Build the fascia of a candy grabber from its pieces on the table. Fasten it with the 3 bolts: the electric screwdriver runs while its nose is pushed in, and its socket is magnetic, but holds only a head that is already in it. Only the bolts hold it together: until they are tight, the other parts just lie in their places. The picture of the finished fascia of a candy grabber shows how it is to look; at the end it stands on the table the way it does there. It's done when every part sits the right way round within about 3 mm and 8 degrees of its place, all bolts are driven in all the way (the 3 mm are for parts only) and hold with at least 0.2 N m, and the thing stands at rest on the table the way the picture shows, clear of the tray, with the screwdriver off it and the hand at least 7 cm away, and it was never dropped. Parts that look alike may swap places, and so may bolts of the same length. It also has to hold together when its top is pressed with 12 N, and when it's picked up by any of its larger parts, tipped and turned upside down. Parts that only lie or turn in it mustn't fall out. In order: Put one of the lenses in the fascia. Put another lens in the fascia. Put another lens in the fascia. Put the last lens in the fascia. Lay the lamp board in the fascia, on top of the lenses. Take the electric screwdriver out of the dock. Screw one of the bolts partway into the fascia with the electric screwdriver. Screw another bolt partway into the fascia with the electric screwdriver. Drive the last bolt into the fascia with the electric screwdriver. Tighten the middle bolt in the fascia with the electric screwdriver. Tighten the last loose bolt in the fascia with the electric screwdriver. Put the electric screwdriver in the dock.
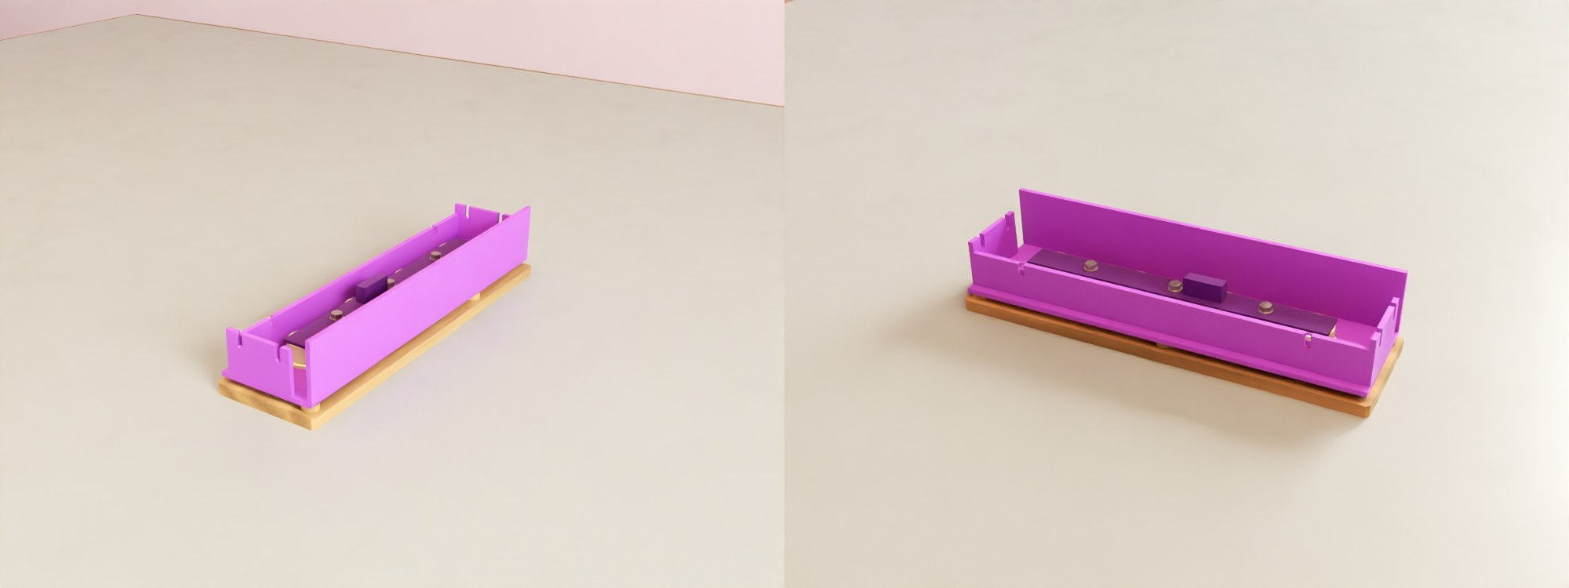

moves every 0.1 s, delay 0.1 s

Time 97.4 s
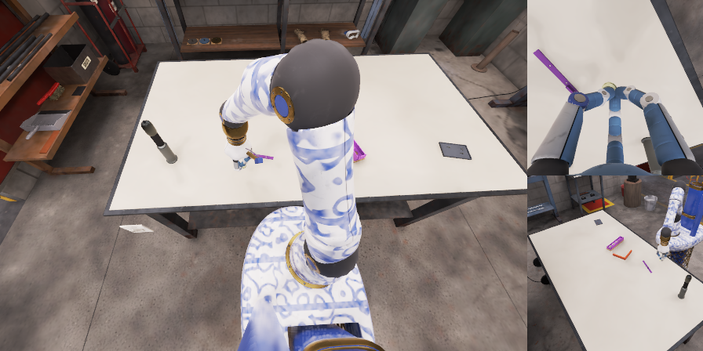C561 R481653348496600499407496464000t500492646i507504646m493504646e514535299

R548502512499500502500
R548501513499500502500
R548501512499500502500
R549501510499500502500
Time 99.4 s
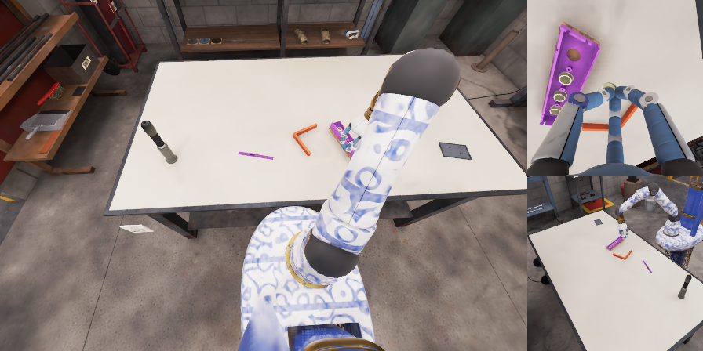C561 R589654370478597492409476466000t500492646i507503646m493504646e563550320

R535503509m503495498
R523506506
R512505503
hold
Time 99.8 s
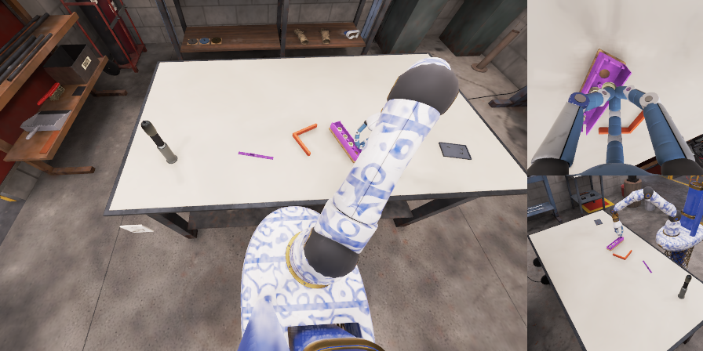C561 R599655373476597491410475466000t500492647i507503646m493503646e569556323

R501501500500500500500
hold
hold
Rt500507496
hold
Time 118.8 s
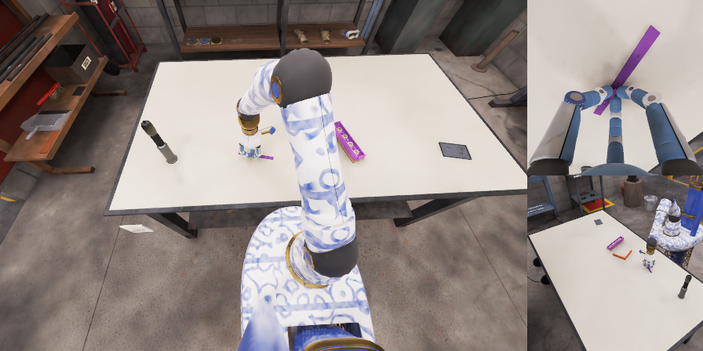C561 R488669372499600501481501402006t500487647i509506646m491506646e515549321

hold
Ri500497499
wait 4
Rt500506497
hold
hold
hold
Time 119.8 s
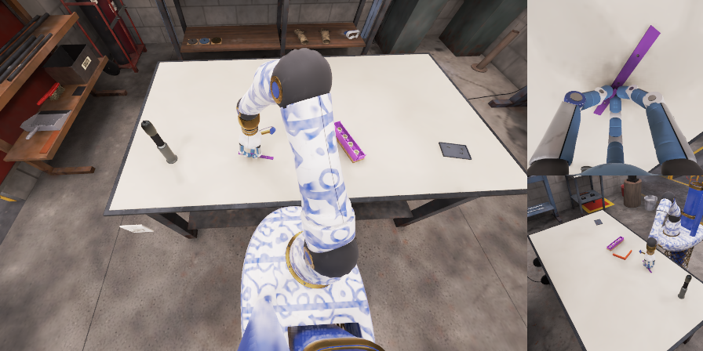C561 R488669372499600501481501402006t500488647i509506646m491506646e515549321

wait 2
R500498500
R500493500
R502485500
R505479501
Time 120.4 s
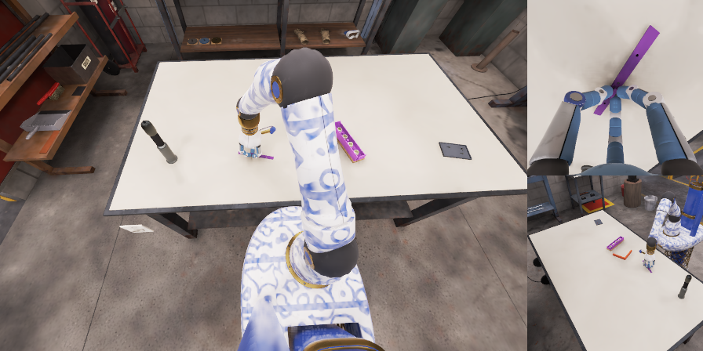C561 R488668372499600501481501402006t500488647i509506646m491506646e515548320

R511473502500502500500
R518468504500503500500
R529474506499506500500
R539486508499510500500
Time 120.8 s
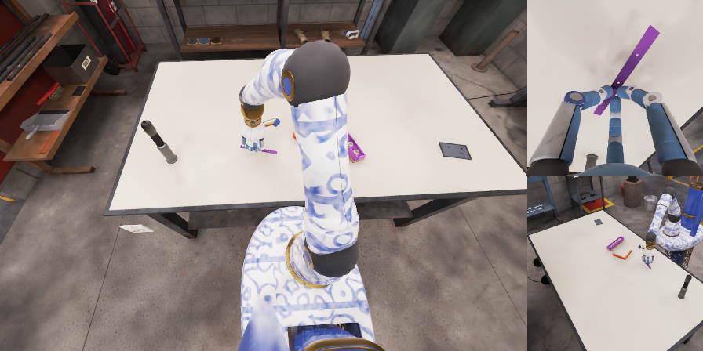C561 R494655373499600501478501402006t500488647i509506646m491506646e522542315

R544496509499513500500
R546499509500514499500
R546500509500513499500
R545500508500513500500
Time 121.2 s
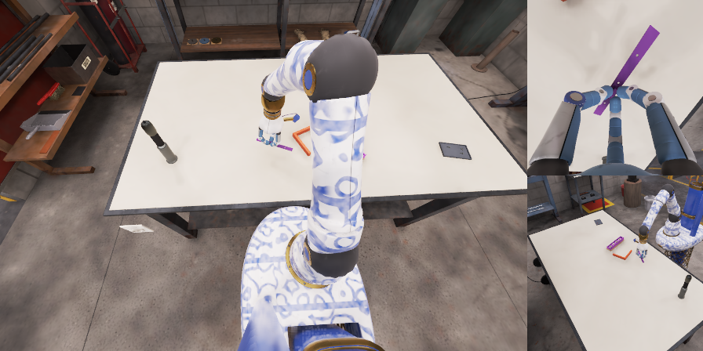C561 R510654376499600501462500407006t500488647i509506646m491506646e527541314

R545500508500513500500e512500502
R545499509500513500500
R545499510500513499500
R546500509500514499500
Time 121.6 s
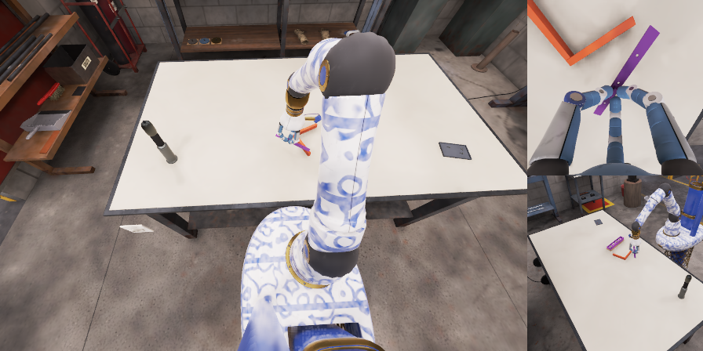C561 R529654380499600501446500416006t500488647i509506646m491506646e533541316

R545501509500514500500
R545500510500513500500
R546501510500513500500
R545501510500513500500
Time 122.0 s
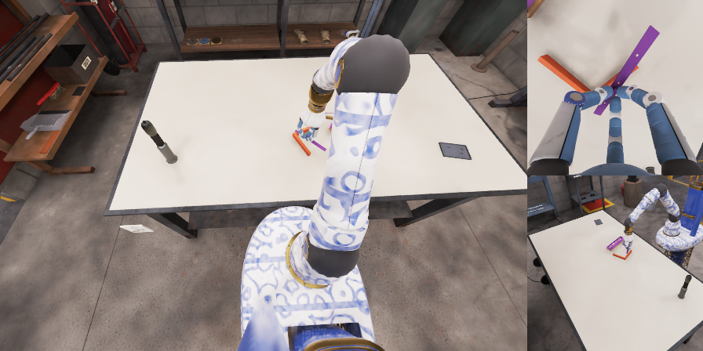C561 R548654384499600500430500429006t500488647i509506646m491506646e540543318

R545501509500513499500
R546501509500513499500e514511510
R546501509501513500500
R545500509501513500500
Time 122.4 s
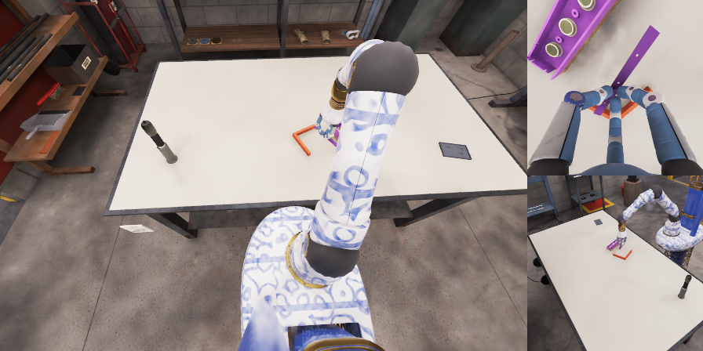C561 R568654388500600500418500443006t500488647i509506646m491506646e547548323

R544500509500513500500
R541501509500513500500
R533505507501510499500
R521509504501505499500
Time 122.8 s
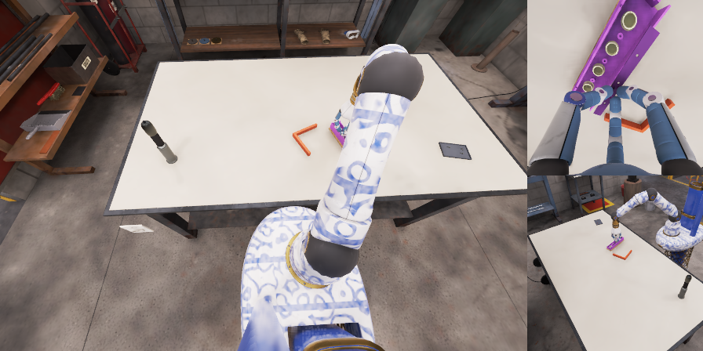C561 R588655392499600500408499462006t500488647i509506646m491506646e557555328

R510509502
hold
hold
hold
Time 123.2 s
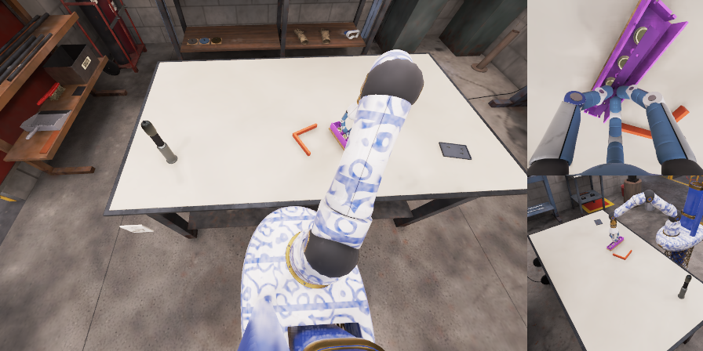C561 R592657393499600501407500464006t500488647i509506646m491506646e558557329

R500500500
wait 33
Rt500505498m500497500
R500505500499501499500m500498500
R500511500499501498500t500504499i500498500
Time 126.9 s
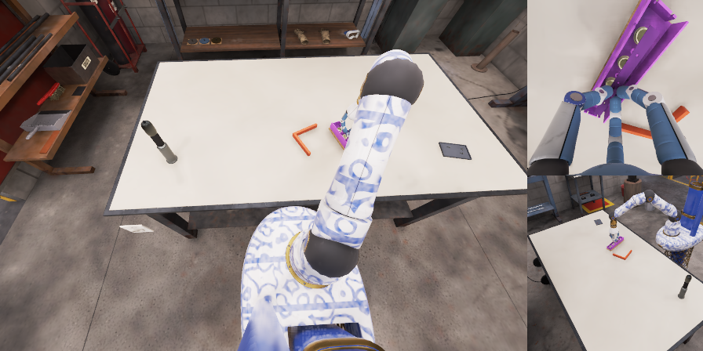C561 R592658393500600501406500465007t500488647i509506646m491506646e558557329

R500513501t500503499i498499499m502498499
R500510500500500498500i499499499
R500507500m501499499
R500505500i500498500
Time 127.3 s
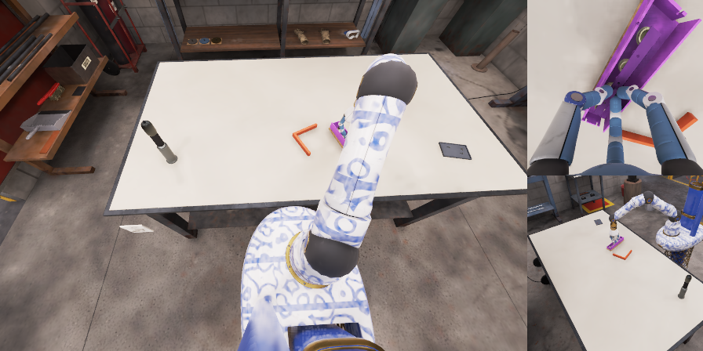C561 R592662393503600500406502465006t500487647i509506646m491506646e558559331

R500503501
hold
hold
hold
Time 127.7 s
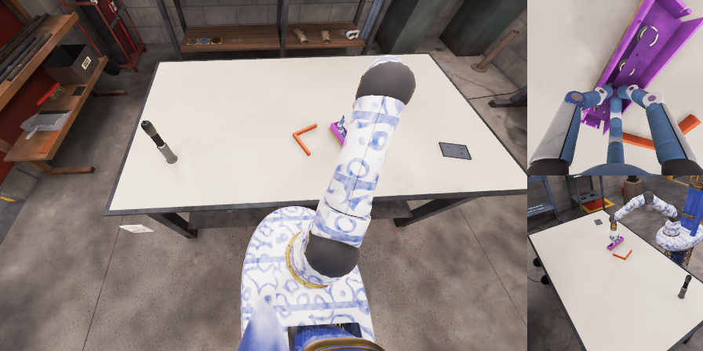C561 R592664393503600500406503465007t500487647i509506646m492506646e558560331

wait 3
Ri499499499
Rm500498500
hold
hold
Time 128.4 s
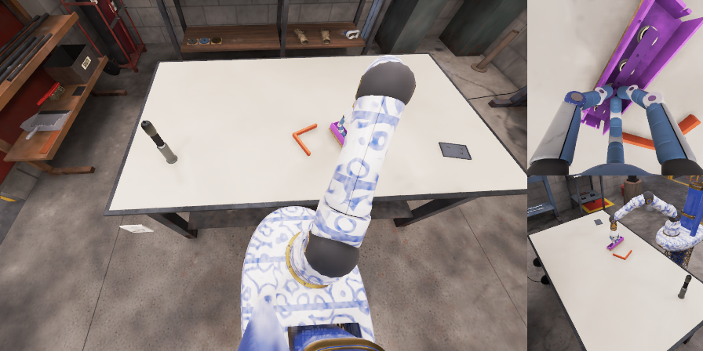C561 R592664393503600500406503465007t500487647i509507646m491506646e558560331

hold
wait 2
Ri500498500
hold
Rm501499499
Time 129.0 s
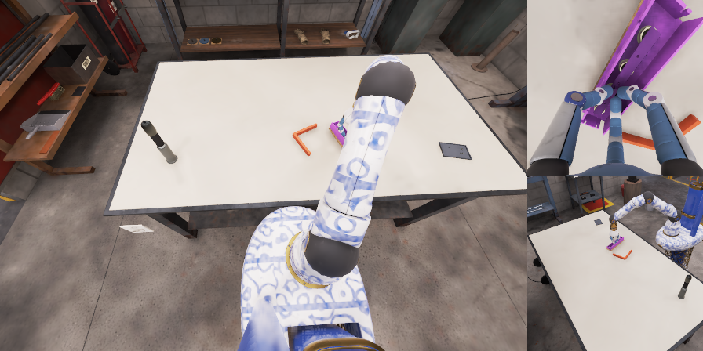C561 R592664393503600500406503465007t500487647i509507646m491506646e558560331

Rt500502499
hold
hold
Rt500503499
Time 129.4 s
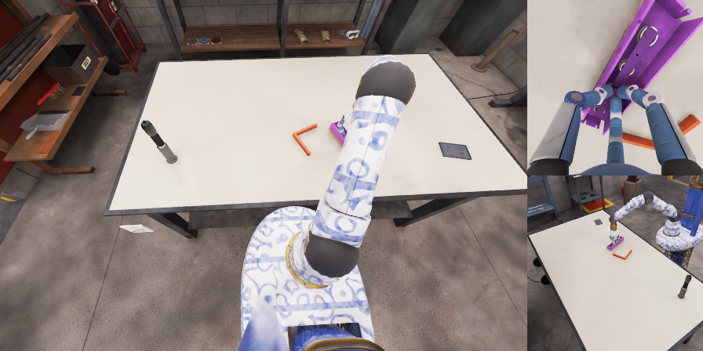C561 R592664393503600500406503465007t500487647i509506646m492506646e558560331

Rm500498500
hold
hold
hold
hold
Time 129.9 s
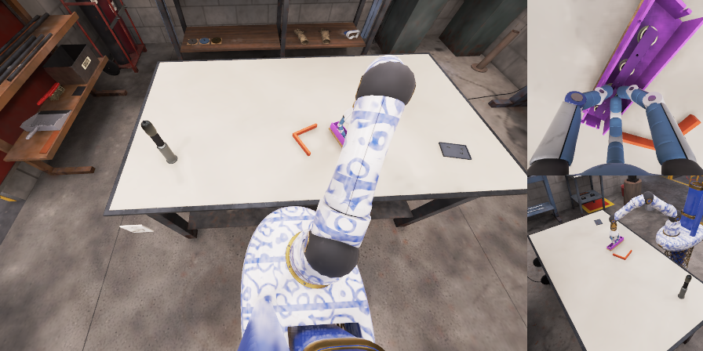C561 R592664393503600500406503465007t500487647i509506646m491506646e558560331

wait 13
Rt500501499i500499500m499499500
Rt500499499i503501500m497501500
Rt500496499i505502500m494502500
Ri505502500
Rt500497500m494502501
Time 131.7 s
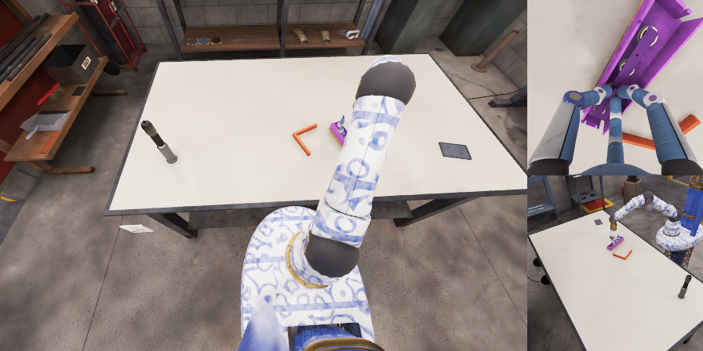C561 R592664393503600500406503465012t500485647i512507646m489507646e558560331

Rm496502501
R499499500i502501501m497503501
Ri501501500m499502500
hold
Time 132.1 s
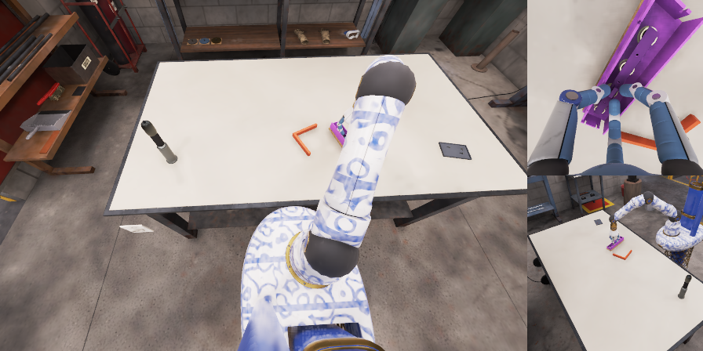C561 R592663393503600500406503465017t500484646i514508646m485508647e558560331

R500499499
R500498499
R500496499m500501501
R500495500
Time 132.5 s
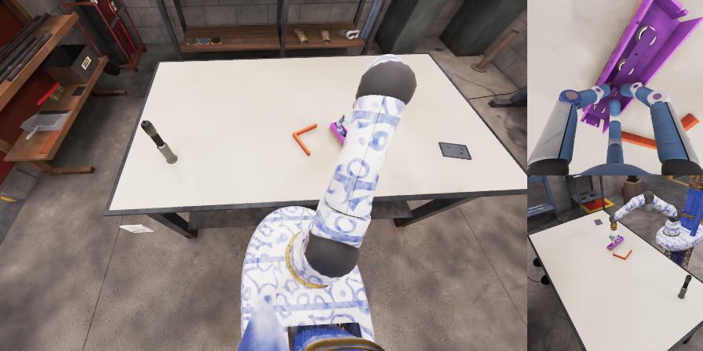C561 R592662393503600500406502465019t500483647i515509646m484509646e557559331

R500493500m501500500
R501489500m501499500
R501485500e496496498
R499480501
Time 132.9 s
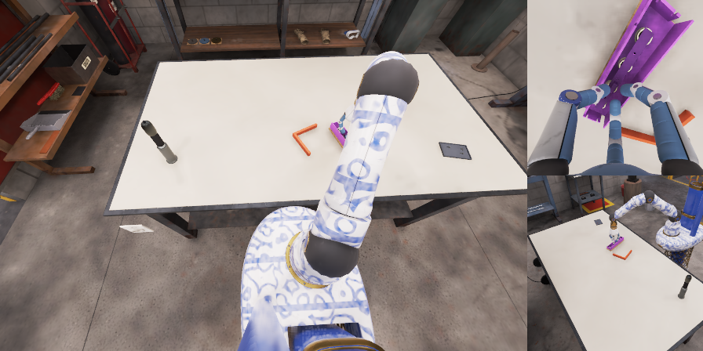C561 R592659393503600500406503465019t500483647i515509646m485509647e557558330

R497476503
R498477503
R499482502
R499489501
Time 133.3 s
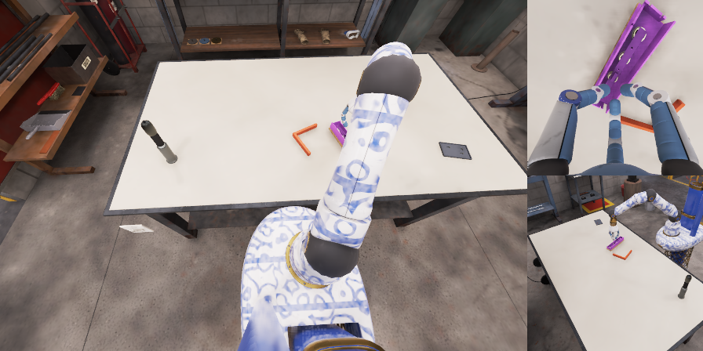C561 R591649394503600500406503465018t500483647i515509646m485508647e555554327

hold
hold
hold
hold
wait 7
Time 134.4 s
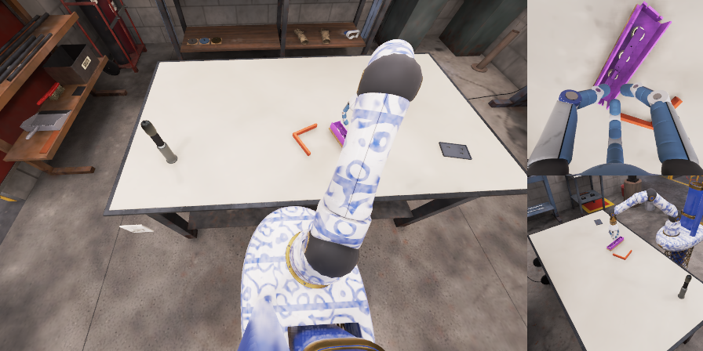C561 R591648394503600500406503465018t500483647i515509646m485508647e555554327

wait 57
B500501500
B500508500
B500519500
B500530501
B500540501
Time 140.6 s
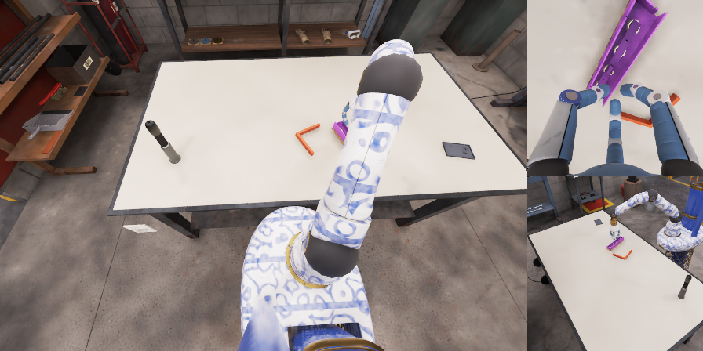C561 R591648394503600500406502465018t500483647i515509646m485508647e556554327

B500547501
B500552501
B500553502
B500552501
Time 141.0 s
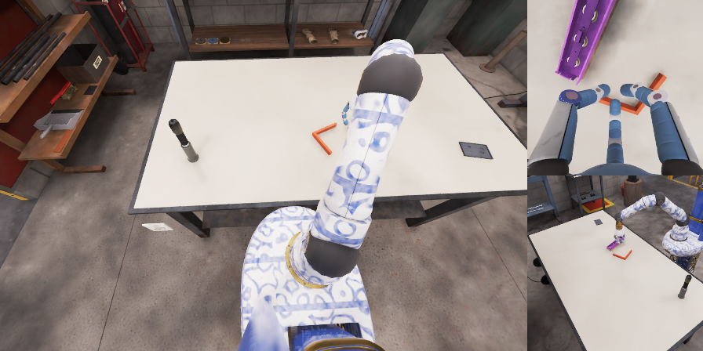C561 R591648394503600500406503465018t500483647i515509646m485508647e555554327

B500548501
B500540501
B500530501
B500519500
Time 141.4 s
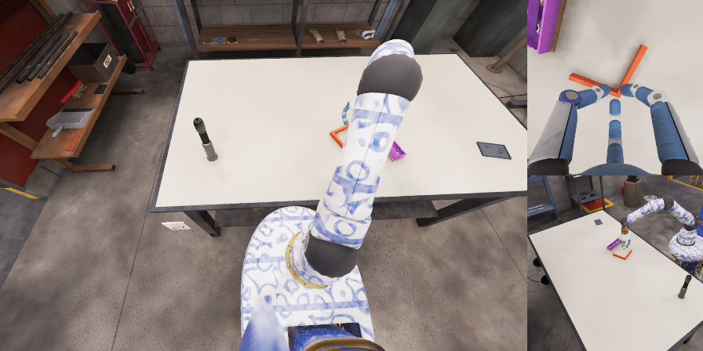C561 R591648394503600500406503465018t500483647i515509646m485508647e557554327

hold
hold
hold
hold
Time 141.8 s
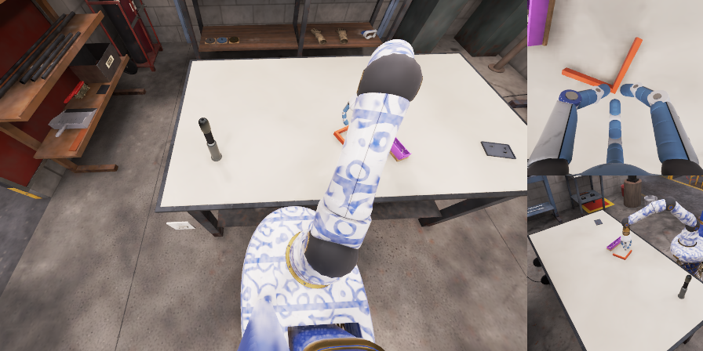C561 R591648394503600500406503465018t500483647i515509646m485508647e555554327

hold
hold
hold
hold
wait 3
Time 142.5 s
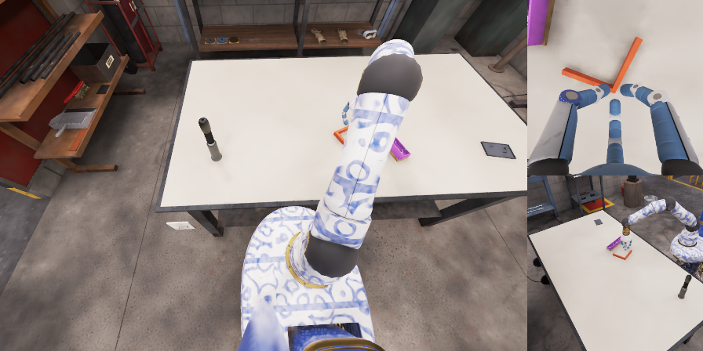C561 R591648394503600500406503465018t500483647i515509646m485508647e555554327

hold
R499499500t500497500i503501500m497502500
R495498499t500491500i508504500m492505500
R490496497t500487500i512507500m488507500
R484494496t500489500
R477491496i506504500
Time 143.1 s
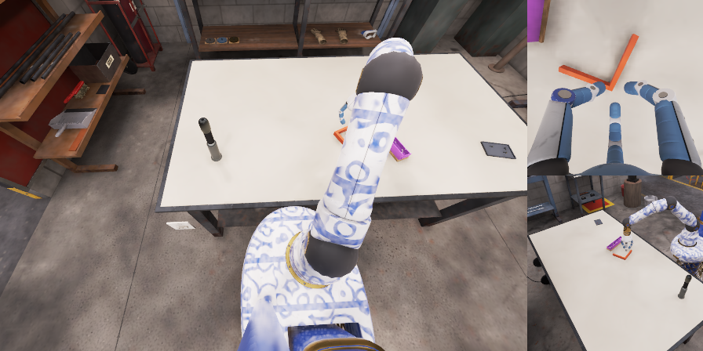C561 R587646393503600500406503465041t500471647i524514646m476514647e553552326

R467488495
R460486494
R456485493
R456484493
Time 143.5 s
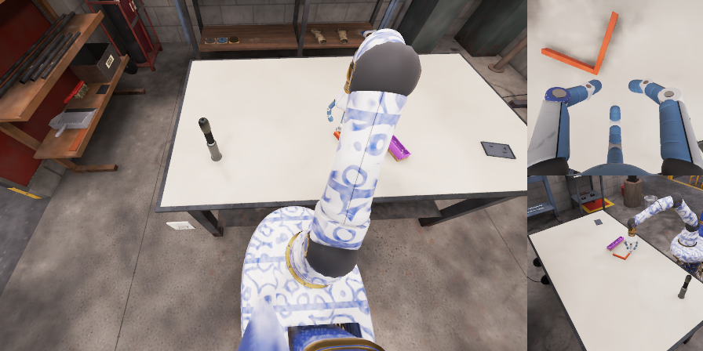C561 R574642391503600501406503465046t500469647i527516646m473516647e547547322

R455483492500500501500
R455483491
R455484492
R454485493499500501500
